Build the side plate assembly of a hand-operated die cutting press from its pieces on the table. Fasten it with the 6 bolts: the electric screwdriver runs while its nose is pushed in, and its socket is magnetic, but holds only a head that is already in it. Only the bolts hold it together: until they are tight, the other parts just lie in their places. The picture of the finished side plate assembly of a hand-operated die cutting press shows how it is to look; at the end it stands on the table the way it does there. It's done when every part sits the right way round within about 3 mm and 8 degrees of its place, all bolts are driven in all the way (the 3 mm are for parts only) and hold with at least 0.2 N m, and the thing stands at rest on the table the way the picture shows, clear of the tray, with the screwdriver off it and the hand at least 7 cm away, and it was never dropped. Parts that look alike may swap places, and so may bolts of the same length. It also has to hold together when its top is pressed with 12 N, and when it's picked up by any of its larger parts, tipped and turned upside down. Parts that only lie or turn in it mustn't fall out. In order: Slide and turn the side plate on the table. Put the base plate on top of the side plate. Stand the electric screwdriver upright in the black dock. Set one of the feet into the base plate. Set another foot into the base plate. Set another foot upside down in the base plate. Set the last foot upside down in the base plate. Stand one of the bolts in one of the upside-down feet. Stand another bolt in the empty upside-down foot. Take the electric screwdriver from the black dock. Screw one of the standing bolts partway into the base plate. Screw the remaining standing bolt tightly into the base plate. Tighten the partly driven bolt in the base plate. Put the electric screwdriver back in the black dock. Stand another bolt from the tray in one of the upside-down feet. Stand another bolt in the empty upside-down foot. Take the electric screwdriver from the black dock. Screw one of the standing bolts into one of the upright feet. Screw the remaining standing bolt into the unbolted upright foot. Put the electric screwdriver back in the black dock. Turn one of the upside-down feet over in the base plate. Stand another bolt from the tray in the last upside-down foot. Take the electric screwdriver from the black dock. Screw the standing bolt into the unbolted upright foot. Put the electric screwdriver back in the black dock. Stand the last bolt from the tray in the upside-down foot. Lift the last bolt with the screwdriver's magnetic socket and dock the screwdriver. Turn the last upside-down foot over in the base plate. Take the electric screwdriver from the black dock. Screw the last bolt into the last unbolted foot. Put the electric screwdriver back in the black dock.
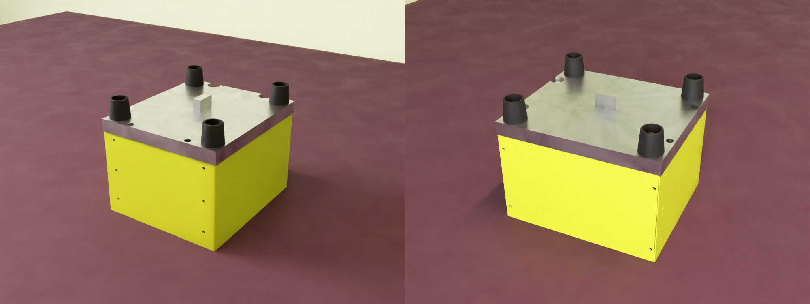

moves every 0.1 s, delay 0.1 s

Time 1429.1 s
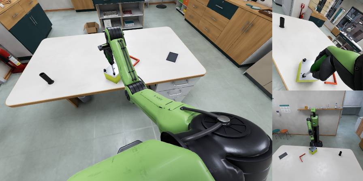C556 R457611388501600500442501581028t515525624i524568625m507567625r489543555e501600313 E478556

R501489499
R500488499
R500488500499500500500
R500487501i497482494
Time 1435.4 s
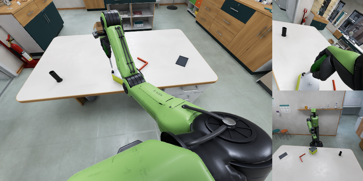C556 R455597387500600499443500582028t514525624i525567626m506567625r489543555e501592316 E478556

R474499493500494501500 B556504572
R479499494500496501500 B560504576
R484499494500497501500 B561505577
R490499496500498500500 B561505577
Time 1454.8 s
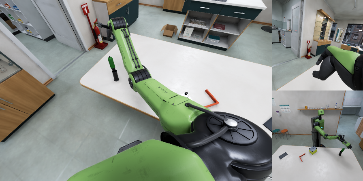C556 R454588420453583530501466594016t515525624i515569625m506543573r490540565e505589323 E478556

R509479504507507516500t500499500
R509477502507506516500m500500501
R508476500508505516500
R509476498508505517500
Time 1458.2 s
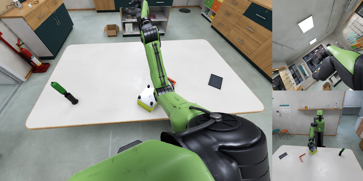C556 R493547413425503567559456568020t515522624i515572625m506543574r490540566e535610316 E478556

R469500497500496500500 B505500471
R465500496500496500500 B503500484
R463500495500495500500 B498500496
R465499494500495500500 B489500502
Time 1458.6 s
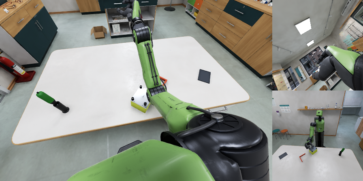C556 R480547412422503563555456571020t515522624i515572625m506543574r490540566e525609315 E478556

R473499494 B478500504
R484498494500498500500 B466500505
R492497494 B456500507
R495498495500499501500 B447499508
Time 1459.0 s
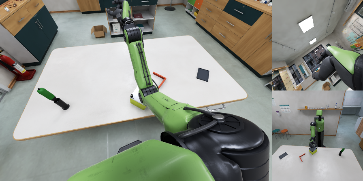C557 R469547410419504558551457574020t515522624i515572625m506543574r490540566e517608313 E478556

R495499497 B441499509
R496500498 B436499508
B433499508
B433499509
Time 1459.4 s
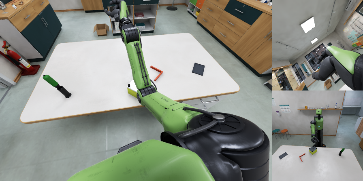C556 R466547409418503557551457575020t515522624i515572625m506543574r490540566e515608313 E478556

B435499508
B439499508
B445500507
R501501502 B453500506
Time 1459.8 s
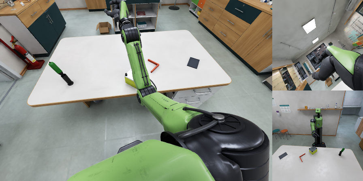C556 R466547409418503557551457575020t515522624i515572625m506543574r490540566e514608314 E478556

R503501503 B463500505
B474500505
R501502503 B485500502
R502502503500501499500
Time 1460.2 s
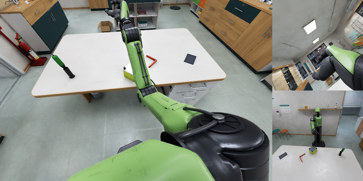C556 R467547410418503558551457574020t515522624i515572625m506543574r490540566e515608315 E478556

R503501503
R502501503
hold
hold
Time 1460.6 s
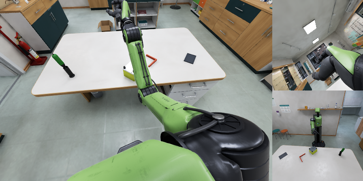C556 R469547410419504558551457574020t515522624i515572625m506543574r490540566e516608314 E478556

R500499499
hold
R501500500
hold
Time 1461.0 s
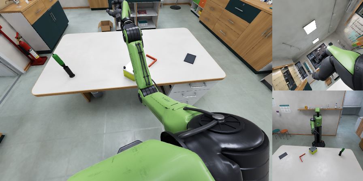C556 R469547410419504558551456574020t515522624i515572625m506543574r490540566e516608314 E478556

hold
R500501500
R501507501499500501500
R502515503
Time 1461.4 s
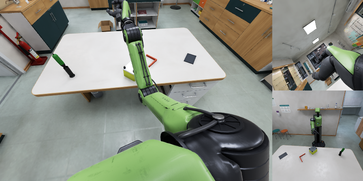C556 R469547410419504559551456574020t515522624i515572625m506543574r490540566e516608314 E478556

R506529503497500502500
R510541503496500503500
R513548502495500504500
R513551501495500504500
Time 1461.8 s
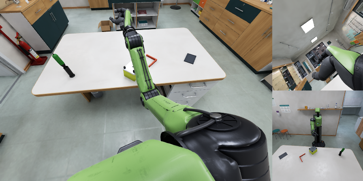C556 R472559411419503558553461576020t515522624i515572625m506543574r490540566e520613310 E478556

R513551500495500504500
R513551499495500504500
R514549497495500504500
R516548496495500504500
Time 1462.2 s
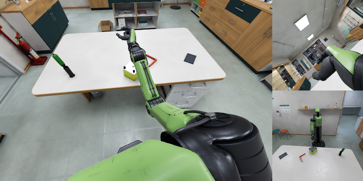C556 R477580411418503558555470578020t515522624i515572625m506543574r490540566e527621303 E478556

R517549493495500504500
R517551490495499504500
R518550488495499504500
R519548487495499504500
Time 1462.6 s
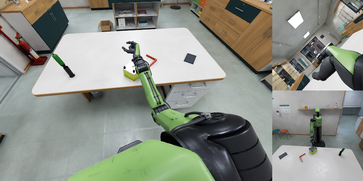C556 R484602408418502557556479581020t515522624i515572625m506543574r490540566e535627295 E478556

R520548486495499504500
R520547484495499503500
R520546480495499503500
R520544477495499504500
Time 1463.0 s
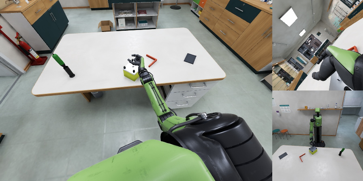C556 R493622402417502556556488582020t515522624i515572625m506543574r490540566e543631286 E478556

R519541476495499504500
R517536478495499503500
R513527484496499502500
R509517490
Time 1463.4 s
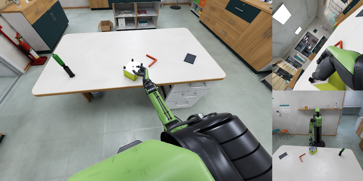C556 R501640392416501555555497584020t515522624i515572625m506543574r490540566e550634276 E478556

R505508495
hold
hold
hold
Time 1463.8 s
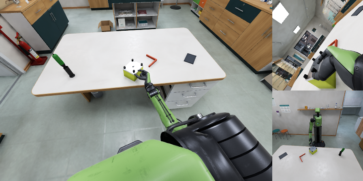C556 R503645389416502554554499584020t515522624i515572625m506543574r490540566e552634274 E478556

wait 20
R499500500
R498501501500500501500
R497502503
R495502505
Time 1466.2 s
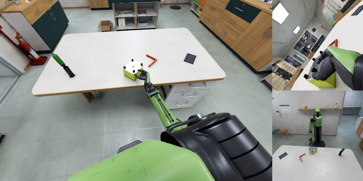C556 R503645390416501554554499584020t515522624i515572625m506543574r490540566e551634274 E478556

R493502505499501500500
R492502505
R493501505500500501500
R494500505500500501500
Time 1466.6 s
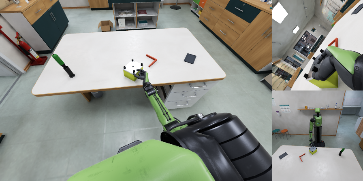C556 R500646392416501555555500584020t515522624i515572625m506543574r490540566e548634276 E478556

R495501504
R495501503
R496500502
R497500502
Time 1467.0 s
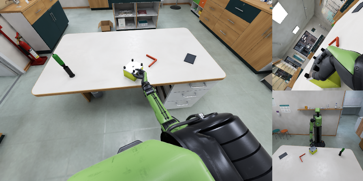C556 R498646394417500555555501583020t515522624i515572625m506543574r490540566e546634278 E478556

hold
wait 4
Rt500505500i500496500
R500500500500500500500
Rt500505500i500496500
